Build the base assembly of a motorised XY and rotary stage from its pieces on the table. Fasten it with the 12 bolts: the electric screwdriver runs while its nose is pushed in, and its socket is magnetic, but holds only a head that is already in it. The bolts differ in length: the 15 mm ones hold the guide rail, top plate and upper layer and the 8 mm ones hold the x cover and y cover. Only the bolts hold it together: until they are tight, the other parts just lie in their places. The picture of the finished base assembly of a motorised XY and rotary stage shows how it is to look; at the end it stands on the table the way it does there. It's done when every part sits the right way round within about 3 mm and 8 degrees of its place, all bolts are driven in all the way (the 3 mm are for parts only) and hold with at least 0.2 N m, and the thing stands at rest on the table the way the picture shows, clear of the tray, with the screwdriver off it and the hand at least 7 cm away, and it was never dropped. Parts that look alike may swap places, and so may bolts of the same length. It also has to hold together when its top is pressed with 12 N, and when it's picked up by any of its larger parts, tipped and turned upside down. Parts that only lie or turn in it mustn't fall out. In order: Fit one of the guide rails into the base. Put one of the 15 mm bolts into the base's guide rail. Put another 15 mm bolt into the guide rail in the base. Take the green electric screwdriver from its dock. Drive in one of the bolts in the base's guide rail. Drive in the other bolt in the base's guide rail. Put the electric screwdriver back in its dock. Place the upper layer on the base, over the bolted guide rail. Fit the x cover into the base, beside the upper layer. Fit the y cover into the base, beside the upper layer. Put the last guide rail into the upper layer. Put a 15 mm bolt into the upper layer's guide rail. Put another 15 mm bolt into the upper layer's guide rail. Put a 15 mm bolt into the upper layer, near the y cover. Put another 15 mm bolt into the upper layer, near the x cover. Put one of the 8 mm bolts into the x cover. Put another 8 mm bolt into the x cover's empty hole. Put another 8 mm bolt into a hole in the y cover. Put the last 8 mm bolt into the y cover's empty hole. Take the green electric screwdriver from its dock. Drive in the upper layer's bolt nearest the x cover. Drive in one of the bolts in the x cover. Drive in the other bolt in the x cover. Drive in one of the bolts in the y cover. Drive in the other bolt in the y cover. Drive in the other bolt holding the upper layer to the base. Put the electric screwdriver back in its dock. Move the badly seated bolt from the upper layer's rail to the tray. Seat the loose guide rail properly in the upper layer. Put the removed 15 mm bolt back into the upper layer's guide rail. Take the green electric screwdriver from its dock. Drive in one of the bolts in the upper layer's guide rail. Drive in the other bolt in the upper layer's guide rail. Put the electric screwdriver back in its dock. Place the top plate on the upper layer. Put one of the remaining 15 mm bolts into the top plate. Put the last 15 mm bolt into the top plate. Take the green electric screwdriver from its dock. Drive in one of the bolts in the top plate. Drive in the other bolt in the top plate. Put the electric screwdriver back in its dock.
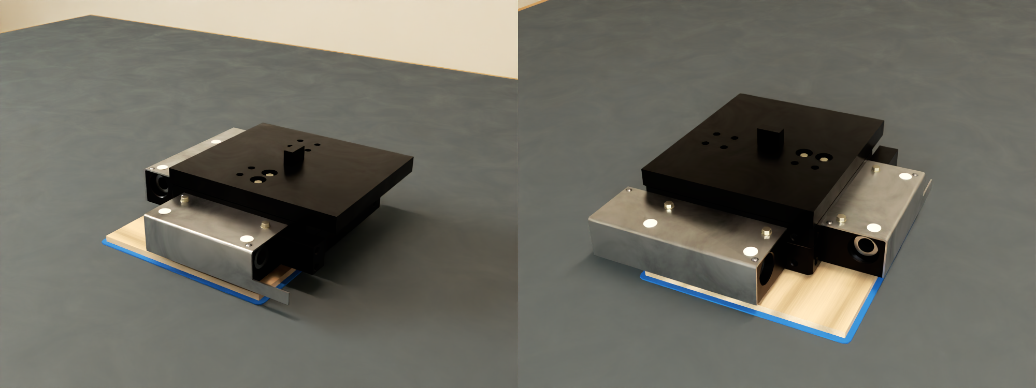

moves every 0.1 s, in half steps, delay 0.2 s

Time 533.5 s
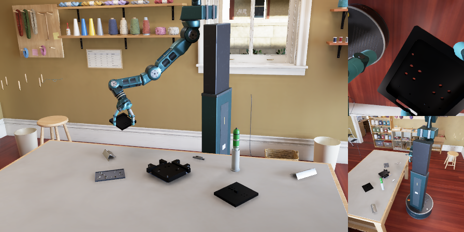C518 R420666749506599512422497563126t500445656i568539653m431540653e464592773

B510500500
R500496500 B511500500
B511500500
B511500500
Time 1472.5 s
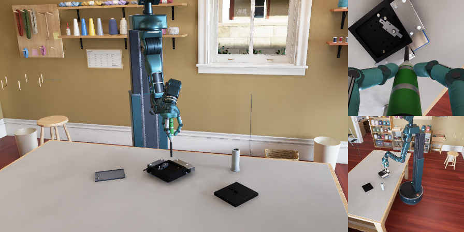C518 R491646638501600498534502594024t500479651i518510651m482510651e477628704

R480508502i478478483m522479483
R494506500500500500500i478478483m522479483
Ri478478483m522479483
Ri478478483m522479483
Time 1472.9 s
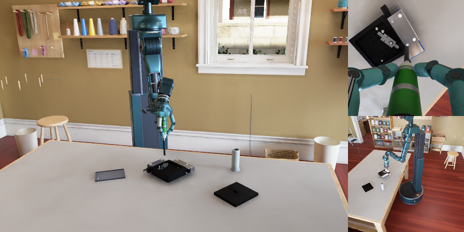C518 R484645638501600498534502594024t500479651i518510651m482510651e474629705

Ri478478483m522479483
Ri478478483m522479483
Ri478478483m522479483
Ri478478483m522479483
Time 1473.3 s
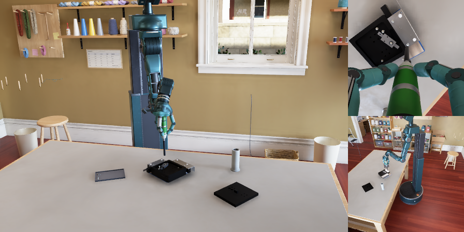C518 R484646638501600498534502594024t500479651i518510651m482510651e473629705

Ri478478483m522479483
Ri478478483m522479483
Ri478478483m522479483
Ri478478483m522479483
Ri478478483m522479483
Ri478478483m522479483
Ri478478483m522479483
Rt500524487i478478483m522479483
Ri478478483m522479483
Ri478478483m522479483
R500500500t500525486i478478482m522479482
R501510503i478478482m522479482
R501520503i478478483m522479483
R501524504t500524487i478478483m522479483
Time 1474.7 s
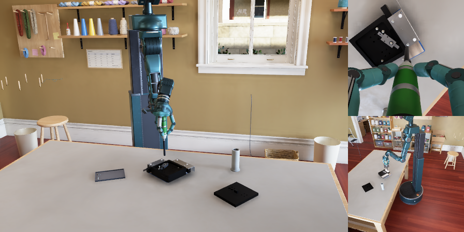C518 R484646638501600498534502594024t500479651i518510651m482510651e473629705

R501522503i478478483m522479483
Ri478478483m522479483
Rt500525486i478478482m522479482
R500498500i478478482m522479482
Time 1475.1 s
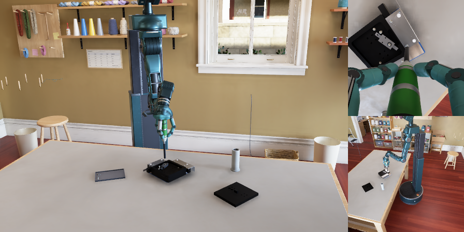C518 R484650639501600498534502594024t500479651i518510651m482510651e473630709

Ri478478483m522479483
Rt500524487i478478483m522479483
Ri478478483m522479483
Ri478478483m522479483
Rt500525486i478478482m522479482
Ri478478482m522479482
Ri478478483m522479483
Rt500524487i478478483m522479483
Ri478478483m522479483
R499500502i478478483m522479483
R499504502t500525486i478478482m522479482
R500506500i478478482m522479482
R500506500i478478483m522479483
